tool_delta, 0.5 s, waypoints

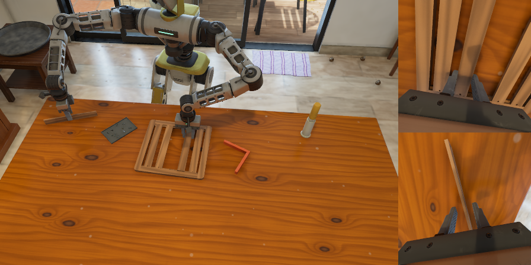R -639 1134 1062, 0 100 0, -24 0 97, 36. L -50 1151 946, 0 100 -1, -99 0 15, 31. Base. Camera 1171, 0 77 64, 100 0 0

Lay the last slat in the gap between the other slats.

R500500515500500500464 L497501502500499500490 B500500500
